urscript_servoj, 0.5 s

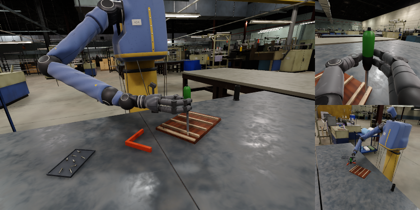R joints 38 43 -73 95 7 17 143, 813 -6 182, 49 87 -1, 87 -49 -3, 21, tips 0 -22 176, 15 21 178, -15 22 177. Torso joints 842. Base. Camera 1343 -292 374, -91 27 -31, 30 95 -6
servoj([0.6644, 0.7568, -1.2761, 1.6530, 0.1234, 0.2997, 2.4903])
rq_move(220)
set_thumb([0.000, -0.022, 0.176])
set_index([0.015, 0.021, 0.178])
set_middle([-0.015, 0.022, 0.177])
set_torso([0.842])
set_base([0.000, 0.000, 0.0000])

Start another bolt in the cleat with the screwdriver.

servoj([0.6717, 0.7554, -1.2835, 1.6538, 0.1125, 0.2837, 2.4722])
rq_move(245)
set_thumb([0.000, 0.003, 0.165])
set_index([0.015, 0.001, 0.171])
set_middle([-0.015, 0.002, 0.169])
